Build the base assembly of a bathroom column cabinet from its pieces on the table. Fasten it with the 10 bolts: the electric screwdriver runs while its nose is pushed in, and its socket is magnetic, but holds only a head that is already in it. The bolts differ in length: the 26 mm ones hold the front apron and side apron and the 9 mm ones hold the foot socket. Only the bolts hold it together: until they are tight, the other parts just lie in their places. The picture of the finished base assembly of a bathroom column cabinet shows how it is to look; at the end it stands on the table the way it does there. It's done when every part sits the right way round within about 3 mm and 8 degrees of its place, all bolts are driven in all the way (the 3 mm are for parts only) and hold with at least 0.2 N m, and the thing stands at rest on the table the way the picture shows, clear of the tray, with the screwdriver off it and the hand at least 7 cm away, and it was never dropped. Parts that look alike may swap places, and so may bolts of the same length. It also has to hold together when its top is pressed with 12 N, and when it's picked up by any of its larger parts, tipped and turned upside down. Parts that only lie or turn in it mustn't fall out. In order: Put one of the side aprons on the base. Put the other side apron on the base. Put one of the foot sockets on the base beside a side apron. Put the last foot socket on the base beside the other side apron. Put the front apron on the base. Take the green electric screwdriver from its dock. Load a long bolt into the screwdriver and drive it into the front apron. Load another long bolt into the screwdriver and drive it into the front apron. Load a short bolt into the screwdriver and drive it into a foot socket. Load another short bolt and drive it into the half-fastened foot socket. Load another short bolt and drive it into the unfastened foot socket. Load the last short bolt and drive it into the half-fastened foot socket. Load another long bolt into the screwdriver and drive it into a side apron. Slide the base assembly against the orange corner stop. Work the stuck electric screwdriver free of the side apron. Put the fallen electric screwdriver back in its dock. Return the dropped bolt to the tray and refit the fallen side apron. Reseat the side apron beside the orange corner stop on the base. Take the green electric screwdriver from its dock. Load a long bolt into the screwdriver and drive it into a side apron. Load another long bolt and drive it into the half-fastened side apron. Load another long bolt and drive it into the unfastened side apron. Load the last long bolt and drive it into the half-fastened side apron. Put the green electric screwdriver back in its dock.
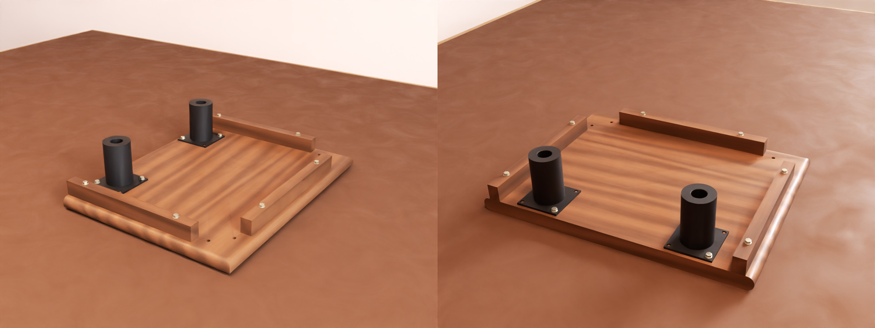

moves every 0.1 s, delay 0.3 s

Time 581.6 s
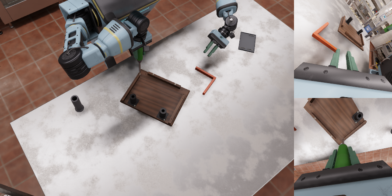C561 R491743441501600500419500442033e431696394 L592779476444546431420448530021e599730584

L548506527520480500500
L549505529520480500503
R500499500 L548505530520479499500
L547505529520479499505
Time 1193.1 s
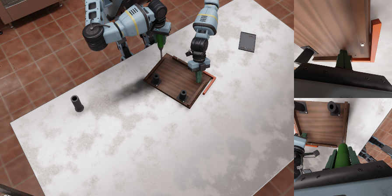C561 R521756474512599496406513531034e445713443 L576795438510588453593509536000e587717532

hold
R498501498
hold
hold
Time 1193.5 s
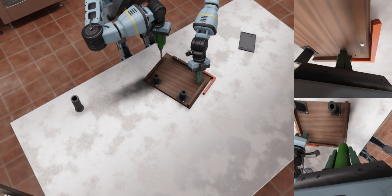C561 R521756474514599496406514531035e444713443 L576795438510588453593509536000e587717532

hold
R498501498496499492500
hold
hold
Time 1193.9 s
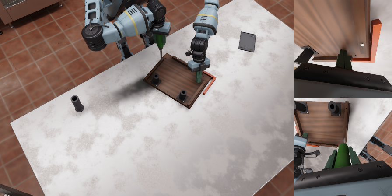C561 R521756474514599496406514531035e444713443 L576795438510588453593509536000e587717532

R498501498
hold
hold
hold
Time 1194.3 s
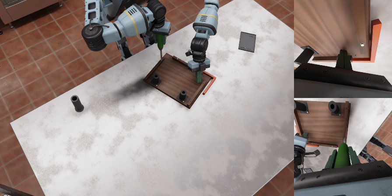C561 R521756474514599496406514530035e444713443 L575795438510588453593509536000e587717532

hold
hold
hold
hold
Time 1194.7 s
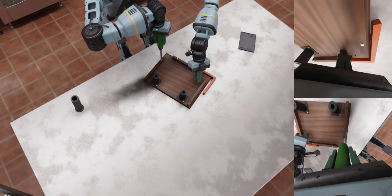C561 R521756474514599496406515530035e444713443 L575795438510588453593509536000e587717532

hold
hold
hold
hold
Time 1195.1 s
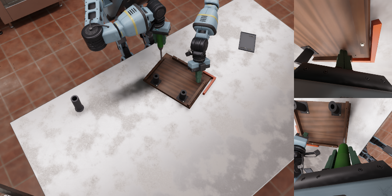C561 R521756474514599495406515530035e444713443 L575795438510588453593509536000e587717532

hold
R498502498
R498503498
hold
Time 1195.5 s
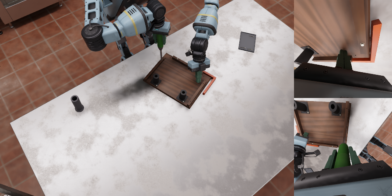C561 R521756474515599495406515530036e444713443 L575795438510588453593509536000e587717532

R499504499
R499505499
hold
hold
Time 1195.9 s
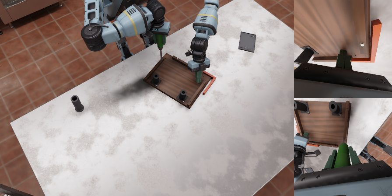C561 R521756474515599496406515530036e444713443 L575795438510588453593509536000e587717532

hold
hold
hold
hold
